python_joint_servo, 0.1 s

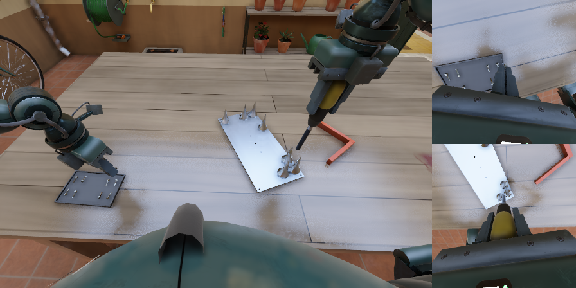R joints 94 63 -72 116 -77 106 56, 389 -266 226, 1 5 -100, 0 -100 -5, 35. L joints 98 60 -110 115 -84 67 18, 408 222 58, 0 -20 -98, -55 -82 17, 2. Torso joints 300. Base. Camera 107 -10 465, 66 -8 -75, -13 -99 0
right.servo_j([1.644, 1.094, -1.250, 2.016, -1.348, 1.857, 0.970])
right.gripper.move(0.035)
left.servo_j([1.717, 1.052, -1.927, 2.004, -1.471, 1.164, 0.318])
left.gripper.move(0.002)
torso.move(0.300)
base.move(0.000, 0.000, 0.000)

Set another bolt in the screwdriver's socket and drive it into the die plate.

right.servo_j([1.632, 1.137, -1.206, 2.125, -1.247, 1.783, 1.059])
right.gripper.move(0.001)
left.servo_j([1.689, 1.049, -1.888, 2.006, -1.397, 1.085, 0.096])
left.gripper.move(0.000)
torso.move(0.304)
